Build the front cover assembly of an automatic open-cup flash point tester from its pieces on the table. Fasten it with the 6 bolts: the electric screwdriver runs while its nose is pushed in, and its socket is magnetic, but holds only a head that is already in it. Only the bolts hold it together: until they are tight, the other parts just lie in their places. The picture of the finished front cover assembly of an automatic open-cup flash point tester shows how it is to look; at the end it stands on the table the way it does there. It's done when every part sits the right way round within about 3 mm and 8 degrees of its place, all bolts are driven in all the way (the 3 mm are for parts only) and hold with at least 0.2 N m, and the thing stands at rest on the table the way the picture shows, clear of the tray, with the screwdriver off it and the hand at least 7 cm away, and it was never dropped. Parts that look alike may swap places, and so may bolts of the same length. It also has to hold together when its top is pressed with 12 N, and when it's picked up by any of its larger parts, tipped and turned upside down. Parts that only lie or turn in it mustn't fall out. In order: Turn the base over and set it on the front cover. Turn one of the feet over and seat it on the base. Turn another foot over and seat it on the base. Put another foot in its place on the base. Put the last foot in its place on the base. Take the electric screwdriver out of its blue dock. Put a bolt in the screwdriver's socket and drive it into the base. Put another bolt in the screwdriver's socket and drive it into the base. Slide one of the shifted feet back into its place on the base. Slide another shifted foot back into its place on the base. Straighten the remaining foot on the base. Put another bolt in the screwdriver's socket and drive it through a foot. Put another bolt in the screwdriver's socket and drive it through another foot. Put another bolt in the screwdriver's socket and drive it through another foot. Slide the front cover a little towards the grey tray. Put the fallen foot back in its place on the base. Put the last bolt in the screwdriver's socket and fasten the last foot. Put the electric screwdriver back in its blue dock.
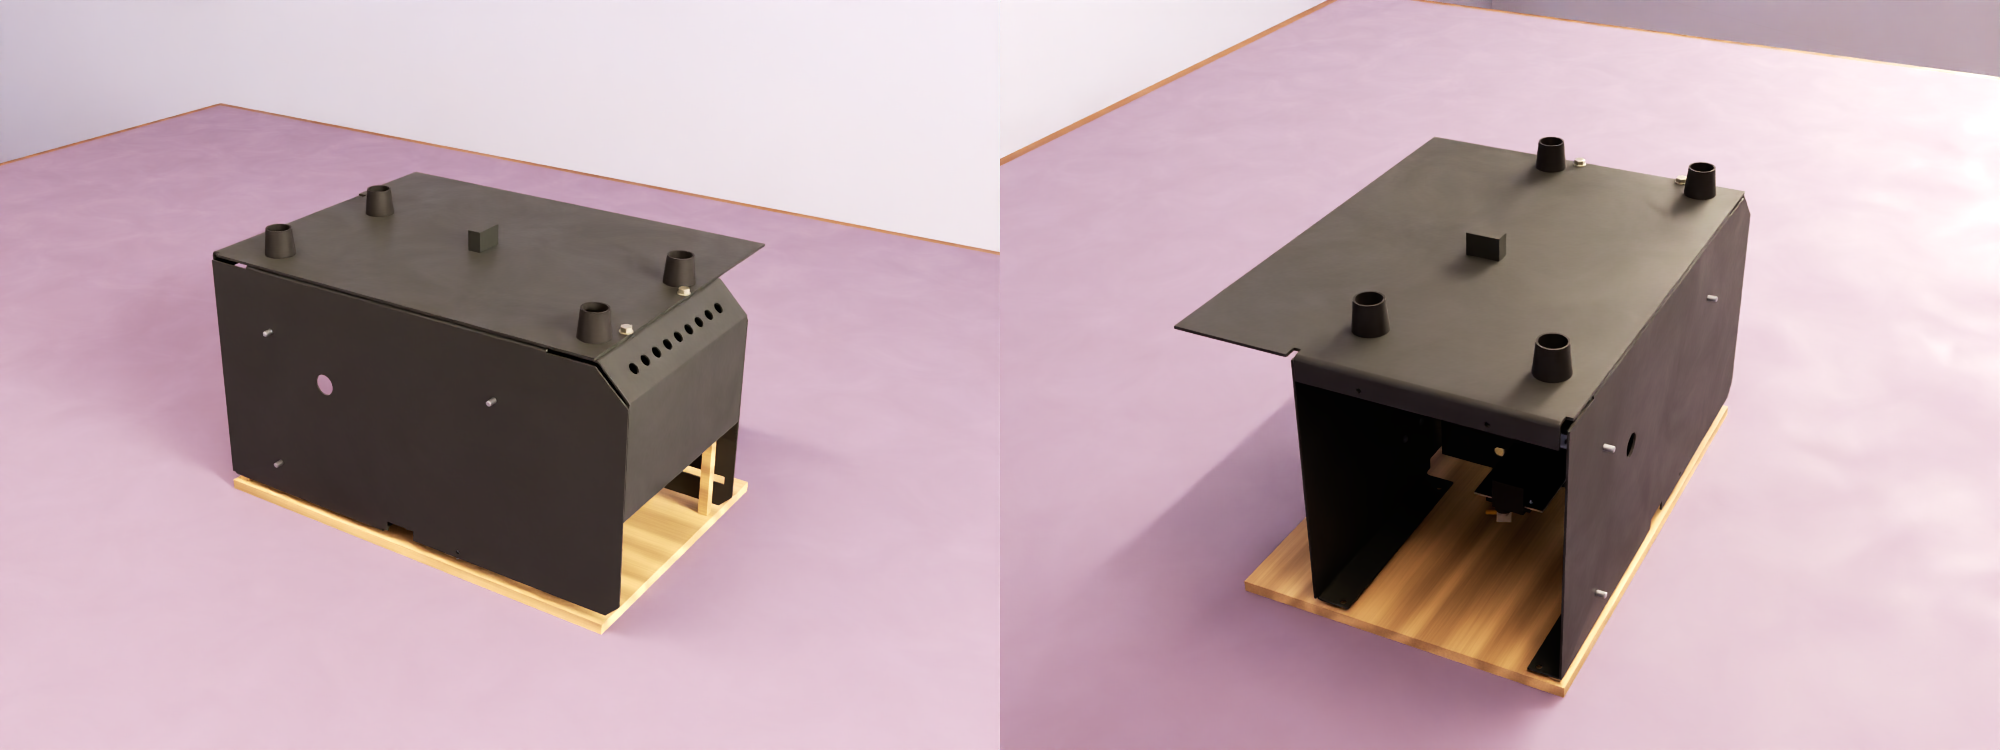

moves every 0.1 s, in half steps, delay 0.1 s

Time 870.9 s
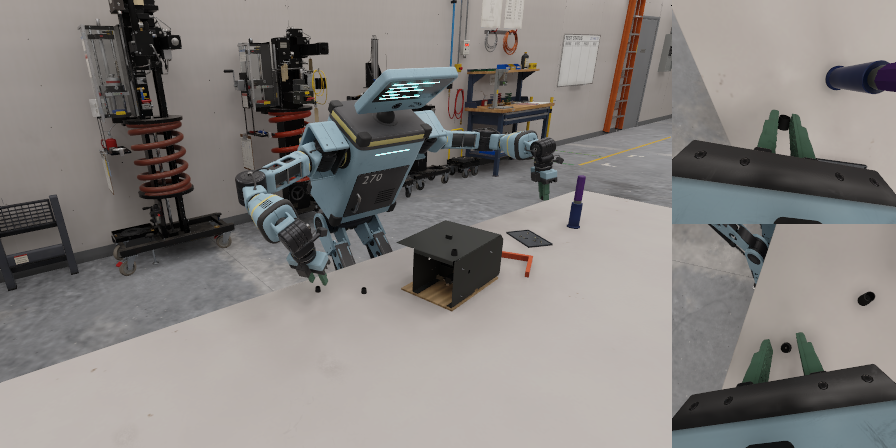C520 R482647527522586545589500455034e430584566 L710630661518598502510500400016e666580729

L465476459500532486500
L463480455499534484500
L463482455497534483500
L461484454496534485500
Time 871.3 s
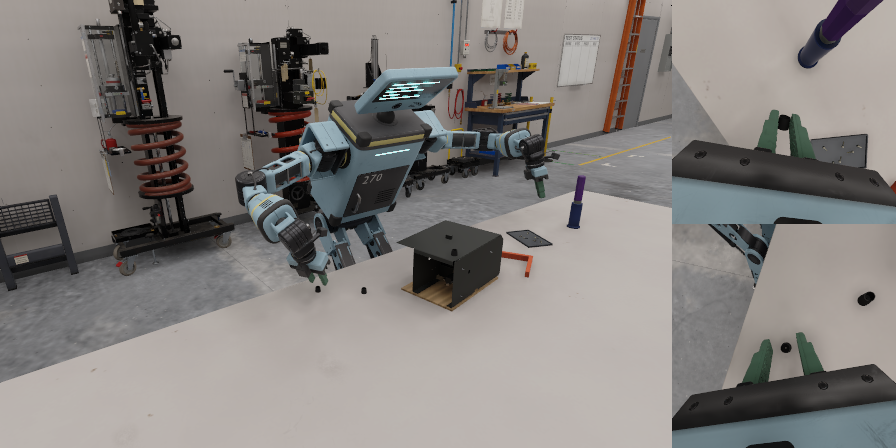C520 R482647527522586545589500455034e430584566 L702625652530595495484500401016e666580729

L460486453496534485500
L457488450493534485500
L457492450493534485500
L460494453493532485500
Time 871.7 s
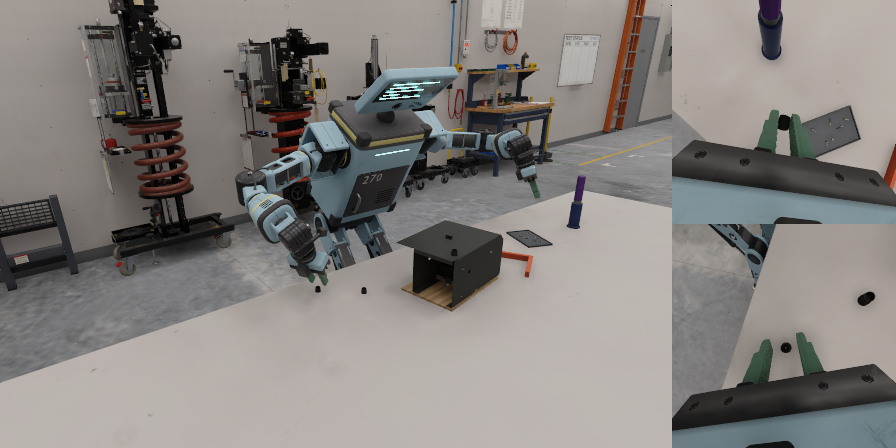C520 R482647527522586545589500455034e430584566 L693622641538591483459500409016e667581728

L458494452492534487500
L457494453492534487500
L455494452489534488500
L455494449488534489500
